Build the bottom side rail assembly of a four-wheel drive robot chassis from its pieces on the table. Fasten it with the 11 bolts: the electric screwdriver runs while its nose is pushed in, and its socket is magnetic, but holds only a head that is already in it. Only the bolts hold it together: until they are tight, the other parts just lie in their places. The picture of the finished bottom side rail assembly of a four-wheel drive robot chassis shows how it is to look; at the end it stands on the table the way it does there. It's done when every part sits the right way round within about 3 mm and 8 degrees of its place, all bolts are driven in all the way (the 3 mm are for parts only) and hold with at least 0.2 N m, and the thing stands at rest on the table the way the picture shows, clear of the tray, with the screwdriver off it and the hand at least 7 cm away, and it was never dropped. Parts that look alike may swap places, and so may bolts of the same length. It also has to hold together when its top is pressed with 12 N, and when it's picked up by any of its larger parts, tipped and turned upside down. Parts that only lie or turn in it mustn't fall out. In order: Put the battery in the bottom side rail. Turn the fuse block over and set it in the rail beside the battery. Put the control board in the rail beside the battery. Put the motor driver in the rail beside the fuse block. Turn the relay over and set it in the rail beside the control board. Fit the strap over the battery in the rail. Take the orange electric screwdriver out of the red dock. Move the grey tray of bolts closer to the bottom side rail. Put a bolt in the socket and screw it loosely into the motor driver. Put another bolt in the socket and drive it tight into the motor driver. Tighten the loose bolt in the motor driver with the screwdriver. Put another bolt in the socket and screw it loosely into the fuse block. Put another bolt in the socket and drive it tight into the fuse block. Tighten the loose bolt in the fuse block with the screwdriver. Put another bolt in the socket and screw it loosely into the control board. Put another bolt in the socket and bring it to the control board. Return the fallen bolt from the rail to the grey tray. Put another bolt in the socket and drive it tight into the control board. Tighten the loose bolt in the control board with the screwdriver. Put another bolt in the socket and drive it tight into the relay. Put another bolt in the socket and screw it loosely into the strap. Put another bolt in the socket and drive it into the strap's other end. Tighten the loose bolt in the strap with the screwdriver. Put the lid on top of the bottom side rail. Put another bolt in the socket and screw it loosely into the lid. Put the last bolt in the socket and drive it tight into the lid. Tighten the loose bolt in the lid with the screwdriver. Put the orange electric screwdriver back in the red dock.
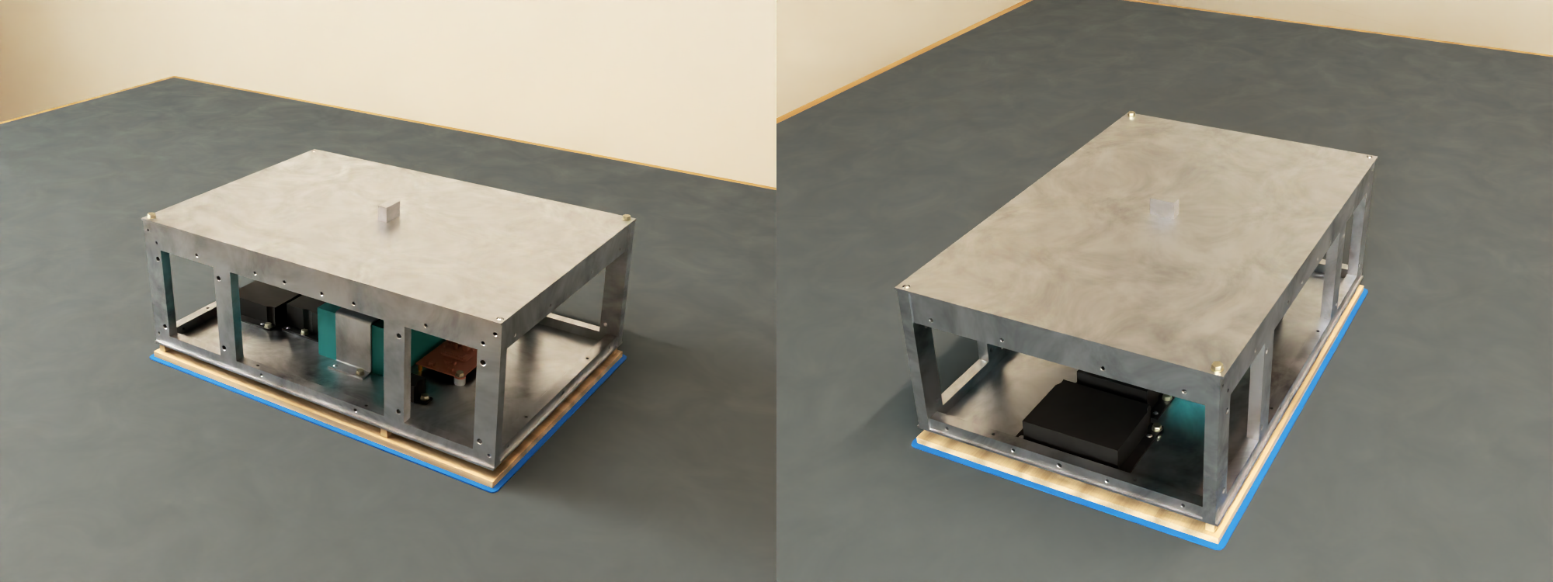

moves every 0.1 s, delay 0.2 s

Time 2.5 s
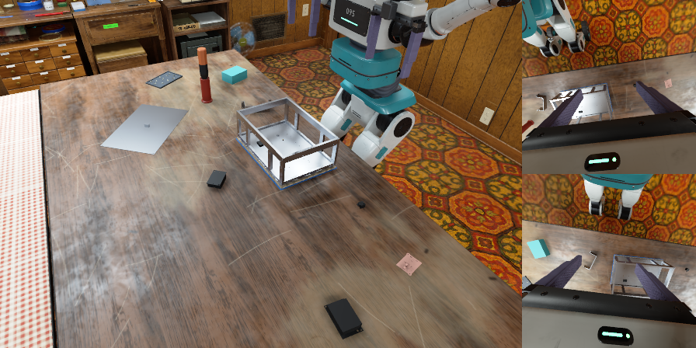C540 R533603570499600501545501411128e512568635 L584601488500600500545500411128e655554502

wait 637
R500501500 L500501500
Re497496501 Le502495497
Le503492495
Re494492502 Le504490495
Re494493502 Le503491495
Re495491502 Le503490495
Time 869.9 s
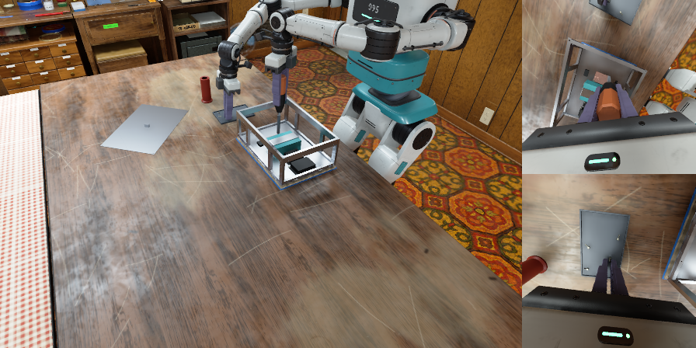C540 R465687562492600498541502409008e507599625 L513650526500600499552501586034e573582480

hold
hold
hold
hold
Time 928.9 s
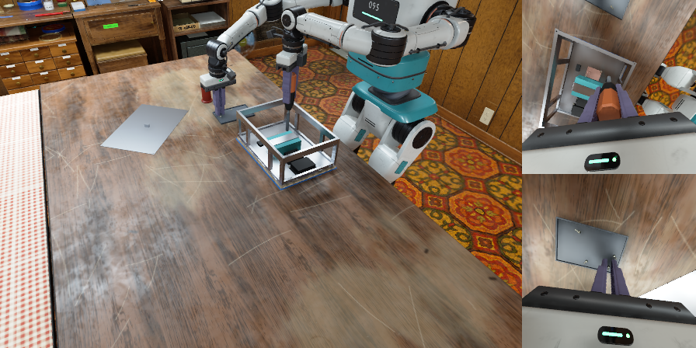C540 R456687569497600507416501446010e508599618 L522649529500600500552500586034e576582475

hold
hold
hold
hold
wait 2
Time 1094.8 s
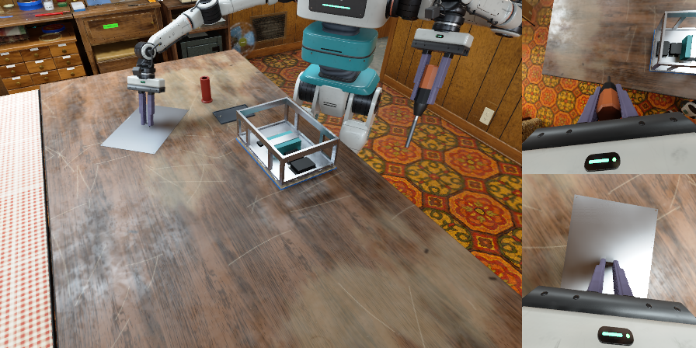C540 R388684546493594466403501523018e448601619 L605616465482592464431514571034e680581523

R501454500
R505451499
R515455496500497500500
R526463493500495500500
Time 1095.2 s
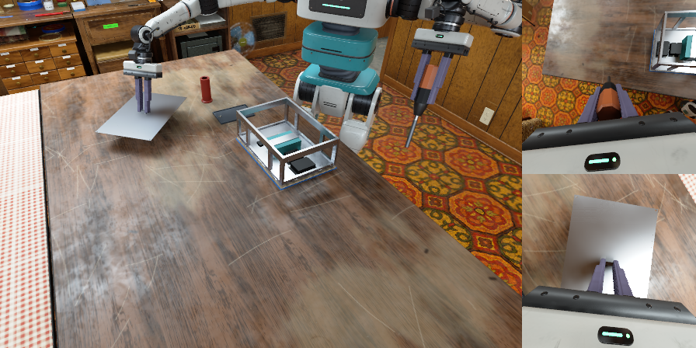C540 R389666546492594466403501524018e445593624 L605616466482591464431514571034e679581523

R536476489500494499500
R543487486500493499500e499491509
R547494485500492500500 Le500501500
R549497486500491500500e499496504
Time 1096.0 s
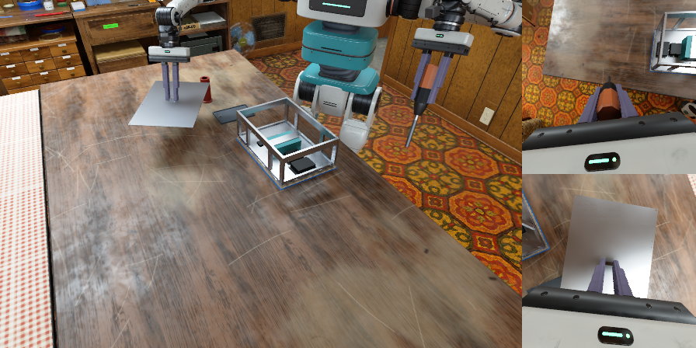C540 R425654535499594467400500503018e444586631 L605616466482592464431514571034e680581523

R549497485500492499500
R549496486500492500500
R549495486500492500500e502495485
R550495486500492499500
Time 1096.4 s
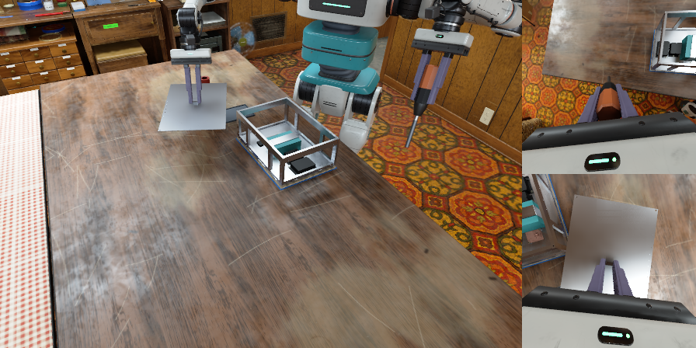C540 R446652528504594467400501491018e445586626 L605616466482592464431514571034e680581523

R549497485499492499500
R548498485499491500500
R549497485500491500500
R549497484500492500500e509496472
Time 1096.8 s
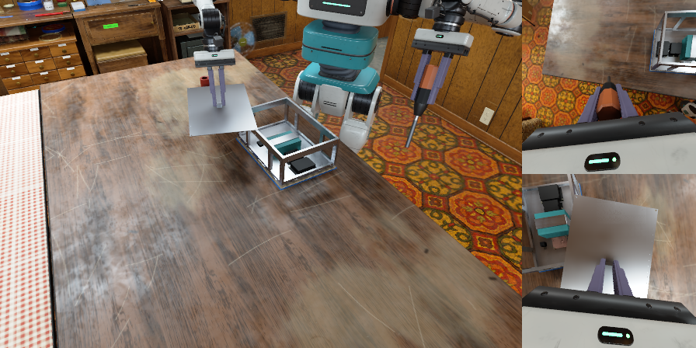C540 R467651522508594468402501478018e446585617 L605616466482592464431514571034e680581523

R548497484499492499500 Le499504499
R547497485499492499500e511497473
R547498486499492500500
R548495485498492500500
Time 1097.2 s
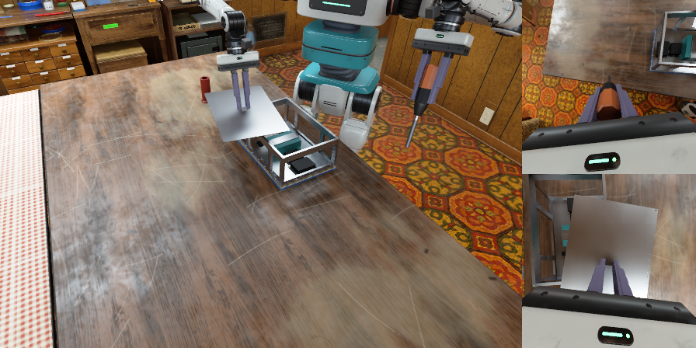C540 R486651516512594469405501468018e449585608 L605617466482592464431514571034e680581523

R549498486499492499500
R547497483499492499500
R541501487499493500500
R531504492499495500500
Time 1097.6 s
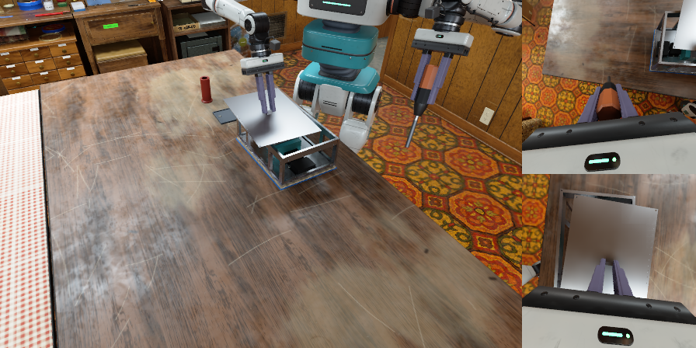C540 R509650508516594470410501455018e458584592 L605616466482592464431514571034e680581523

R516508496
R504509499
R499506501
hold
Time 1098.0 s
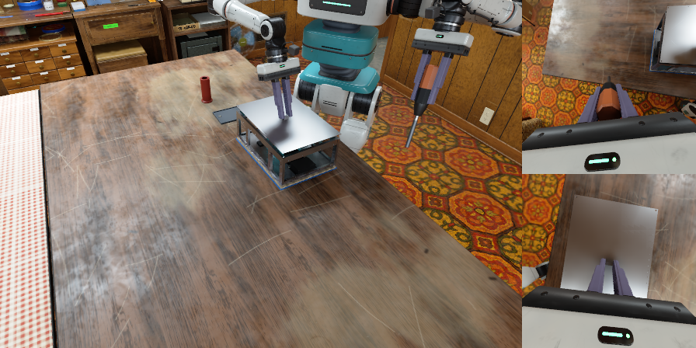C540 R518653505518594470413501452018e462586587 L605616465482591464431514571034e680581523

hold
hold
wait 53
R500500500500499500500
R500502500
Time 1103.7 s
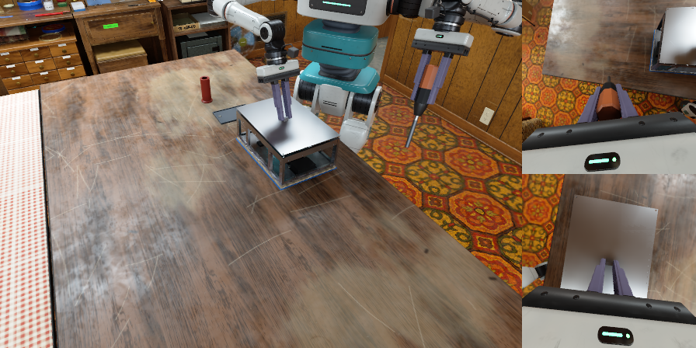C540 R518654505518594470413501452018e462586587 L605616465482591464431514571034e680581523

R500503500
R500503500
R500503501
R500503501
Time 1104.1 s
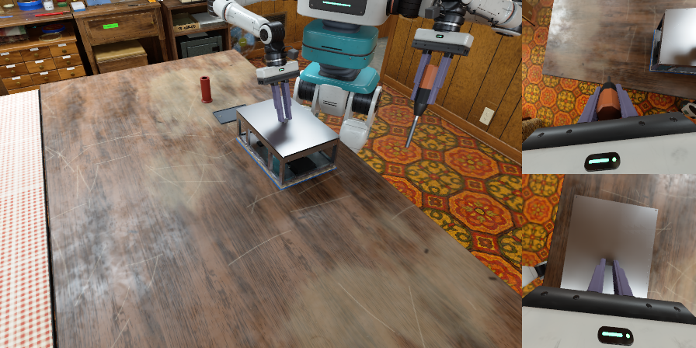C540 R518655505518594470413501451018e462587587 L605616466482591464431514571034e680581523

R500502501
R500502500
hold
hold
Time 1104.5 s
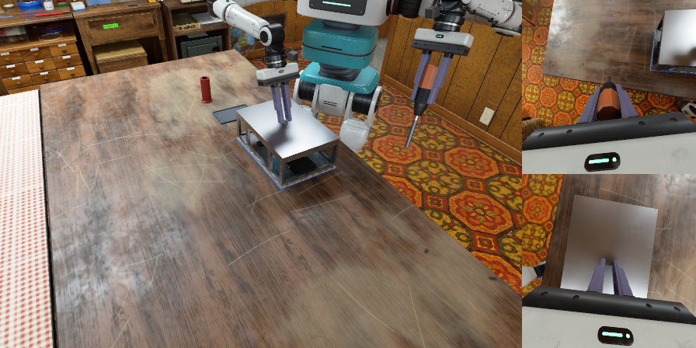C540 R518656505518594470413501451018e462588587 L605616466482591464431514571034e680581523

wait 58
R500502501500500500505
hold
R500502501500500500509
hold
R500502501500500500514
hold
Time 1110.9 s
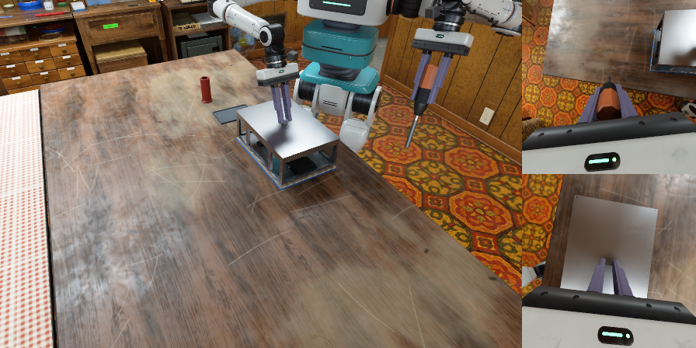C540 R518657505518594469413501451018e462588587 L605616466482591464431514571034e680581523

R500501500500499500488
hold
hold
hold
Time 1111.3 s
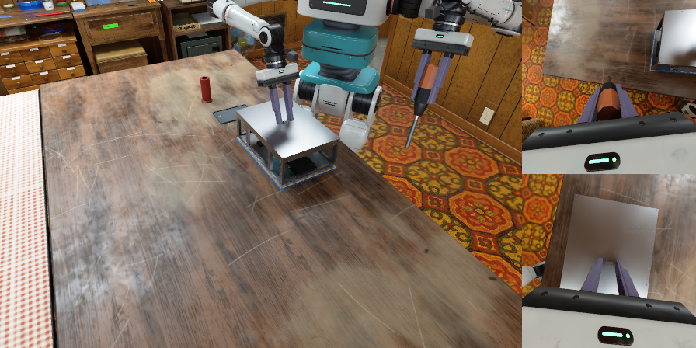C540 R518657505518593470413501450032e462588587 L605616466482591464431514571034e680581523

hold
hold
hold
hold
R500501500500500500509
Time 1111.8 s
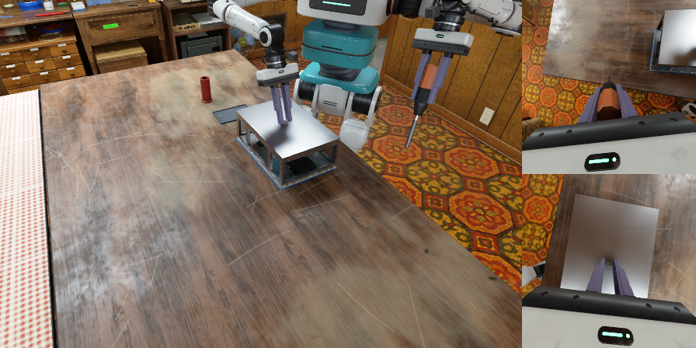C540 R518657505518594470413501450020e462588587 L605616466482591464431514571034e680581523

hold
hold
R500501500
hold
hold
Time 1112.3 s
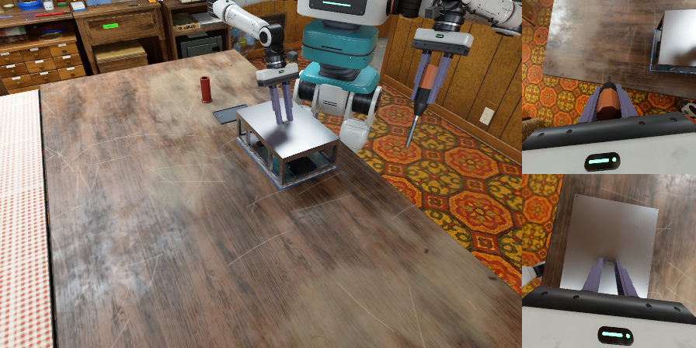C540 R518657505518594470413501450029e462588587 L605616466482591464431514571034e680581523

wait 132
R500499500
R500494500
R500486500
R500478500
R501476500
R501481500
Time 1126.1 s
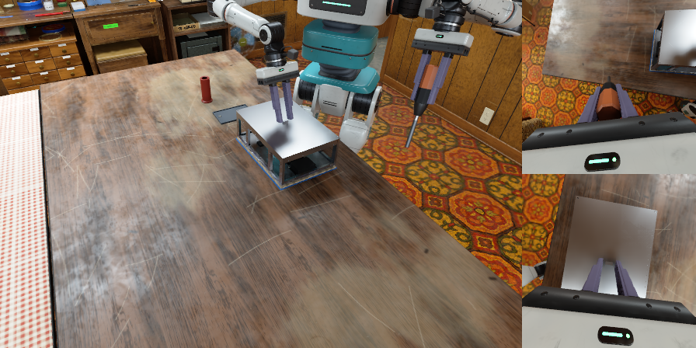C540 R518653505518594470413501450029e462585587 L605616466482591464431514571034e680581523

R500488500
R500495501
hold
R500500500
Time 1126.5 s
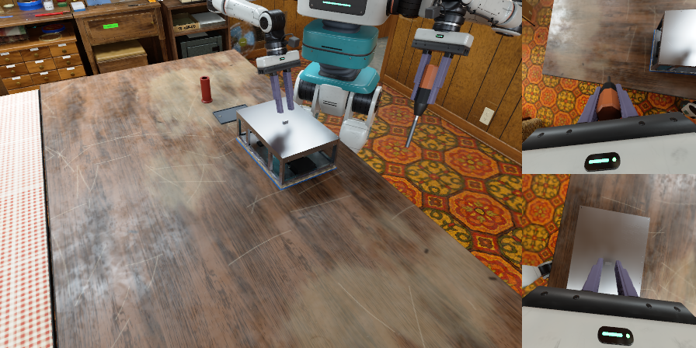C540 R518646505518594470413501450029e462583587 L605616466482591464431514571034e680581523

hold
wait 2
R499500501 L499499500 B500500496
R495500503500502500500 L493499499500501500500 B500500485
R487500508500504500500 L482499498500503500500 B500500469
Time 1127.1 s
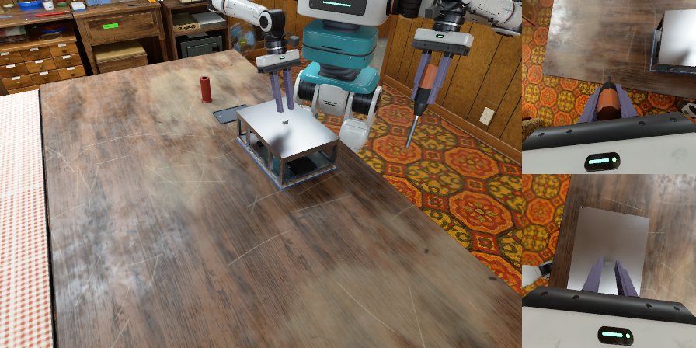C540 R518646506518594470413501450029e461583588 L605616466482591464431514571034e679581523

R478500513500505500500 L471498498500505500500 B500500454
R475500516500506500500 L465498499500506500500 B500500442
R479500516500506500500 L468498501499506500500 B500500434
R485500514500504500500 L476499502499505500500 B500500431
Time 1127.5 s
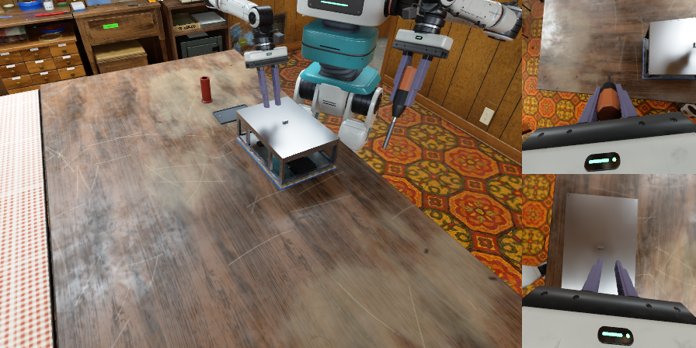C540 R500646517513594467406501465029e454583610 L579616464476592468443513581034e658580506

R491500510500503500500 L485498503499503500500 B500500432
R497500504 L495498501 B500500437
R503500497501499500500 L505498499500499501500 B500500446
R508500490501497500500 L515499496500497501500 B500500458
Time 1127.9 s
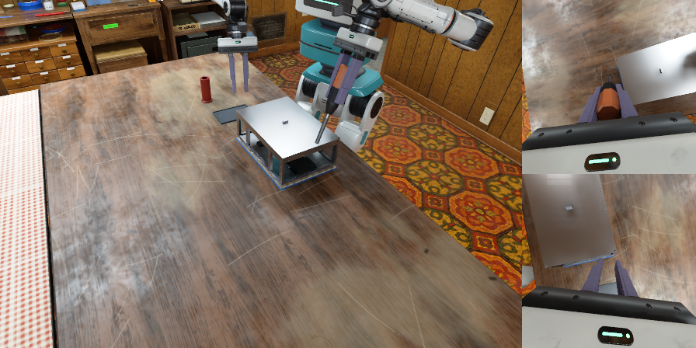C540 R476646542504593464400501492029e454583642 L538616470469592475467514593034e627580492

R512500484500496500500 L524499493500496500500 B500500473
R515500479500494500500 L531499490500495500500 B500500489
R516499476500494500500 L533499489500494501500
R514499480500495501500 L528499491500495500500
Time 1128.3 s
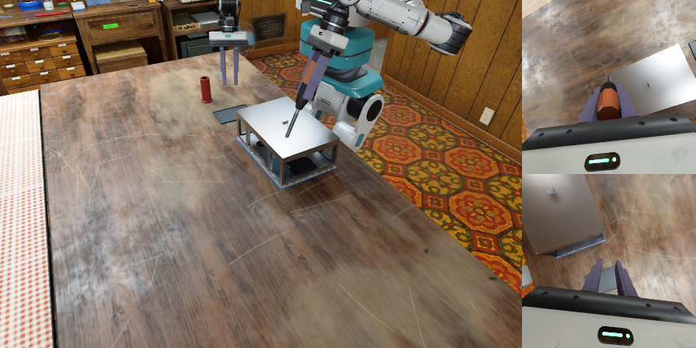C540 R471646549502594465400501498029e457583646 L528616473467592477473514595034e623581489

R509500488500497501500 L517498496501497500500
R503500496 L506498500
L501499500500499500500
L500499500
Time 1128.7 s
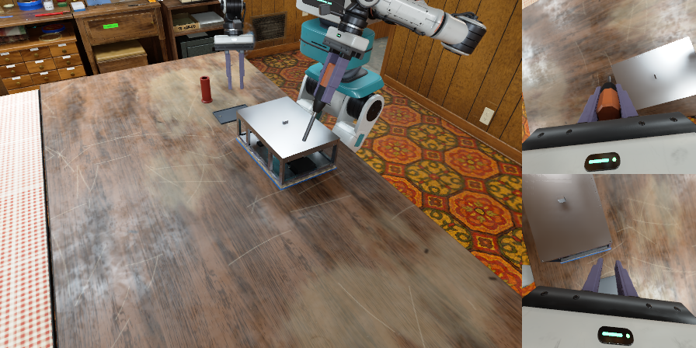C540 R476646542504594465400500491029e459583639 L539616470468591475467513593034e631581491

hold
R500500499500499500500 L501498500
hold
R500500500500500500500 L500499500
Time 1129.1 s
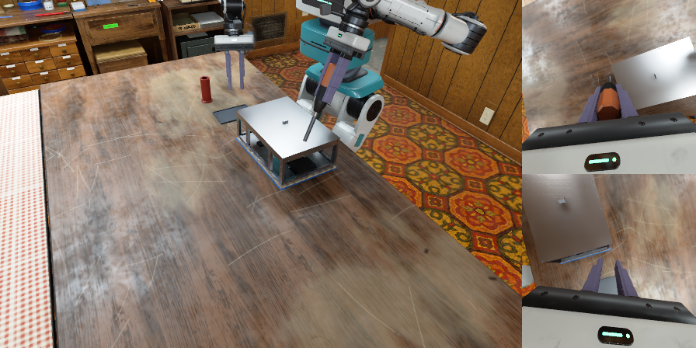C540 R476646542503594465400500491029e459583639 L539616469468591475466514593034e631581491

hold
L500499501
hold
hold
hold
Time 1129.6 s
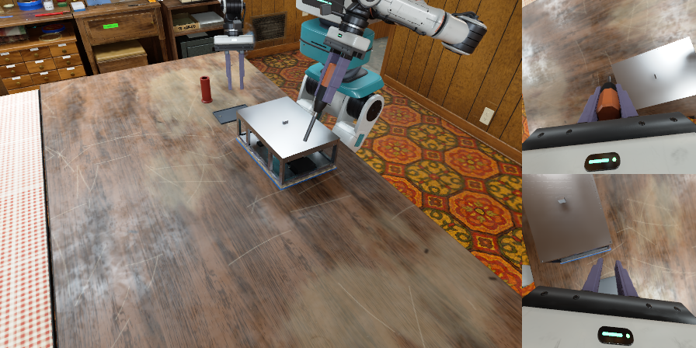C540 R476646542504594465400500491029e459583639 L539616469468591475466514593034e631581491

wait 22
R500500501500500500503
R500502502501500500500
R501505505502499501495
R502513510505498501500
R503521517508497501490
R504529523511496502500
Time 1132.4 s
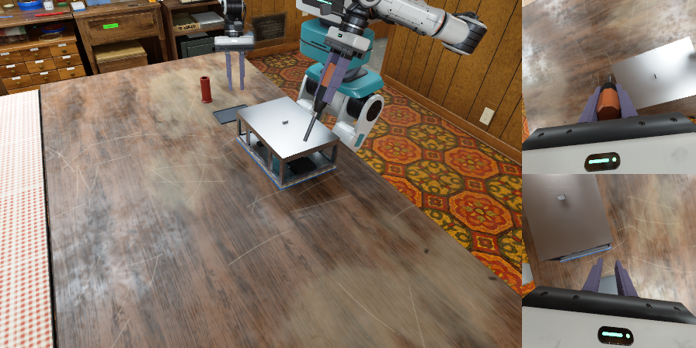C540 R476649544503595469401500489032e459584639 L539616470468591475466514593034e631581491

R504534528513496503485
R504537530514495503500
R505538531515495502500
R505535529514495501500
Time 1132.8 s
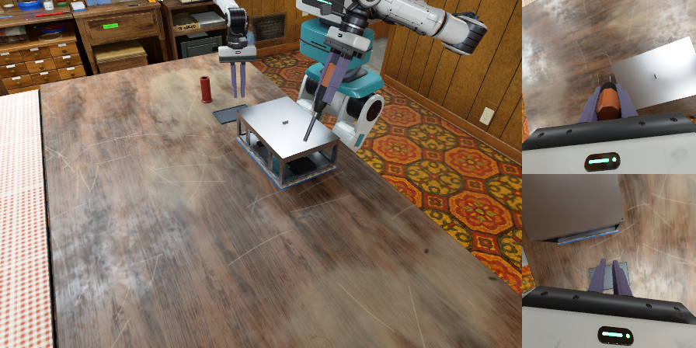C540 R478661554501599484401499484016e459586638 L539616469468591475466514593034e631581491

R504530525512496501500
R503522518508497501500
R502514512505498501500
R501507507503499500500
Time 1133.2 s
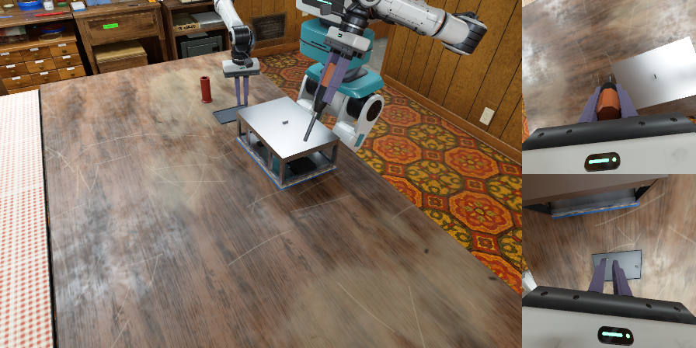C540 R480676566500600505403501477016e461592634 L539616469468591475466514593034e631581491

hold
hold
hold
hold
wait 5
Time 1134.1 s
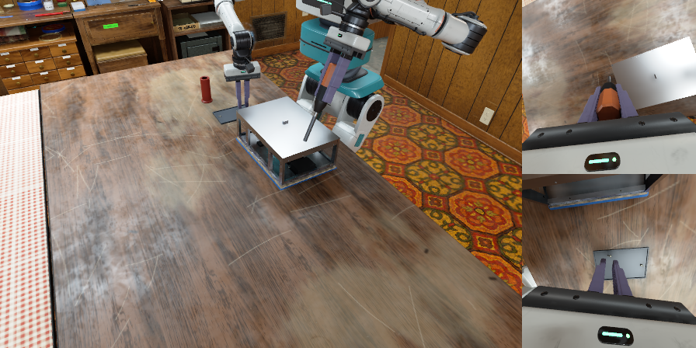C540 R480678568500600507403502476016e461593634 L539616469468591475466514593034e631581491

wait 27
R500501500
R500505500
R501510501
R501515501500500501500
R501517501500501501500
R501513501
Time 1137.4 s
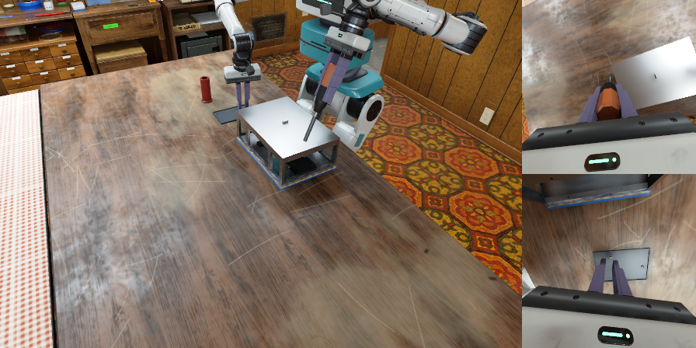C540 R480682568499600507403501476016e461595633 L539616470468591475466514593034e631581491

R500509501
R500506500
R500505500
hold
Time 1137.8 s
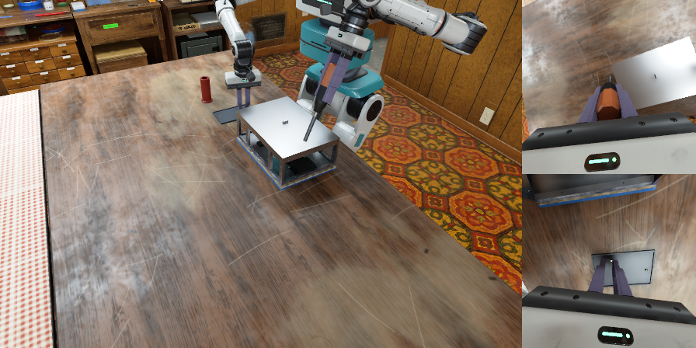C540 R480686568499600507403501477016e462597633 L539616470468591475466514593034e631581491

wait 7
R500500500500500500497
hold
hold
hold
R500500500500500500497
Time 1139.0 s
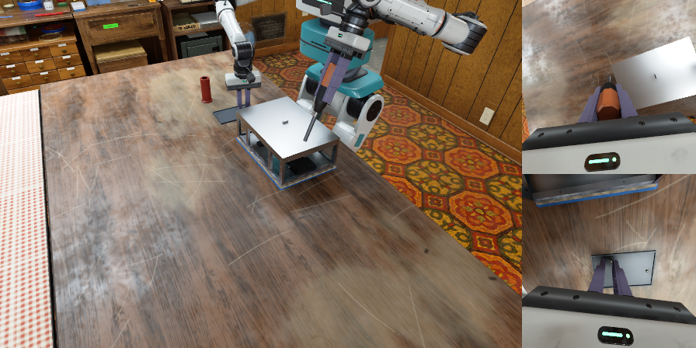C540 R480687568499600507403501477016e462597633 L539616470468591475466514593034e631581491

hold
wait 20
R500499500
R500495501
R500492502
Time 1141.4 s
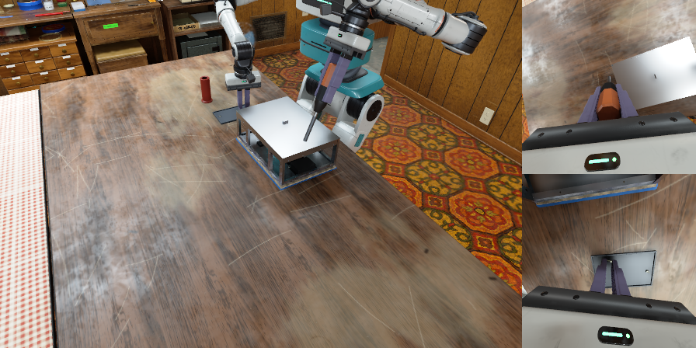C540 R480687568499600507403501477012e462597633 L539616470468591475466514593034e631581491

R498495506
R497500508
R498505506
R500506502
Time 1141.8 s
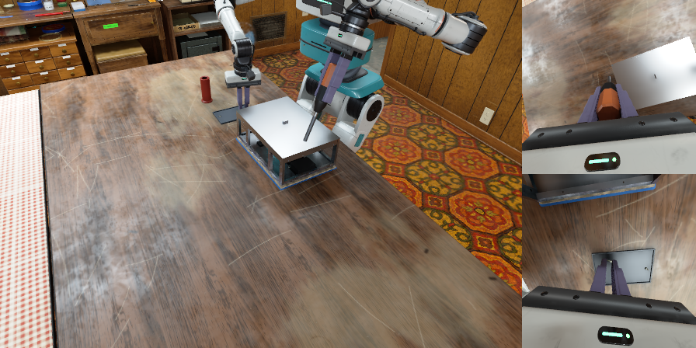C540 R480685570499600507403501477012e461596635 L539616469468591475466514593034e631581491

R500504500
R500501500500500500504
hold
hold
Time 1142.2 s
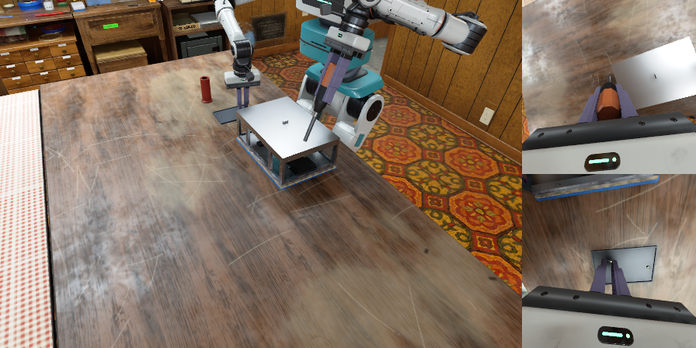C540 R480687570499600507403501477012e461597635 L539616469468591475466514593034e631581491

hold
hold
hold
hold
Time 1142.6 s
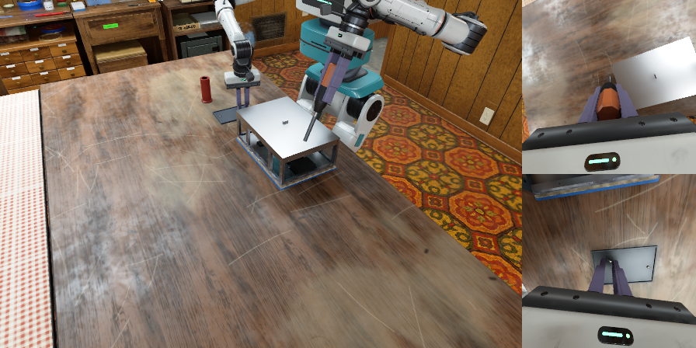C540 R480687570499600507403501477016e461597635 L539616469468591475466514593034e631581491

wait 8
R500499500
R500495500
R500491500500503500503
R501492500500515500500
R502495500499526500496e499496502
R502497500499531501500
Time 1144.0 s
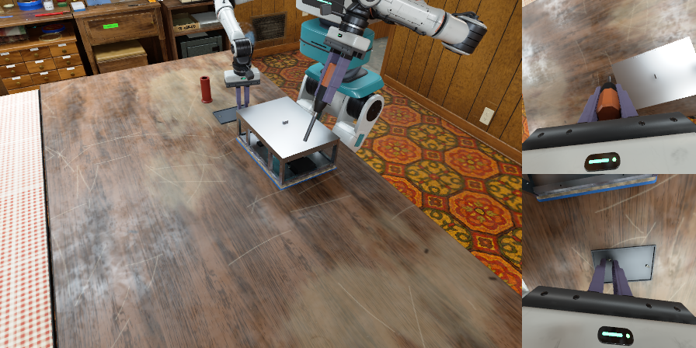C540 R479685570499600507402501479016e461596635 L539616469468591475466514593034e631581491

R502497499499532501491
R503498499499533500500
R502497499499533499500
R502497499500533499500
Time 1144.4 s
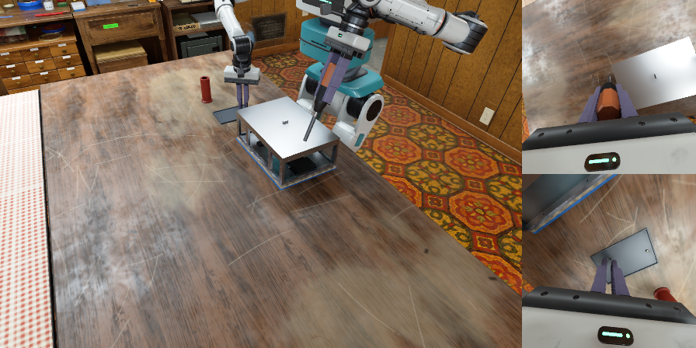C540 R480683570501600506402500522010e461595636 L539616470468591475466514593034e631581491

R502498498500534500500
R502497498500534500500
R502497499500533499503
R503497500501532499500
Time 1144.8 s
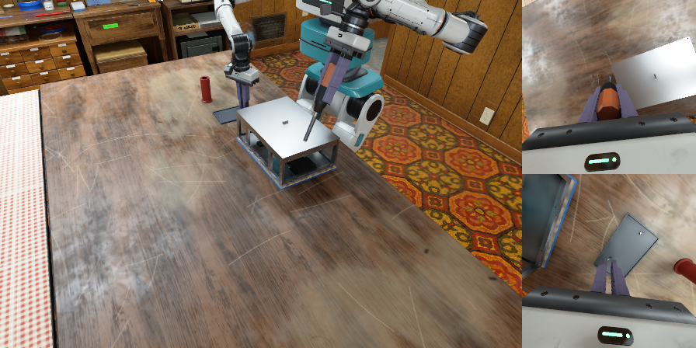C540 R481682569505600503430501571010e460597638 L539616469468591475466514593034e631581491

R503498500501529499500
R502499500501522499497
R501499500500514500500
R500499500500507500500
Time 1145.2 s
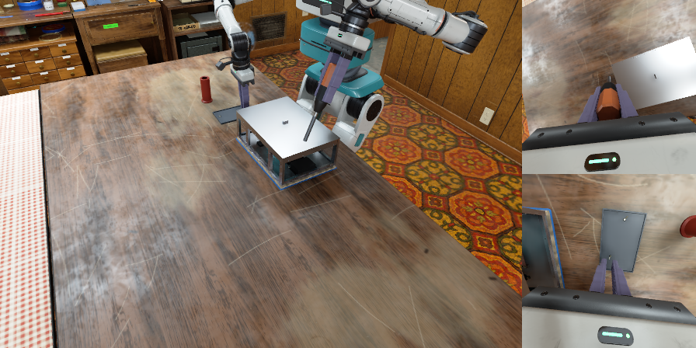C540 R482681569507600501468501595013e460598639 L539616469468591475466514593034e631581491

R500500500500502500505
hold
R500500500
hold
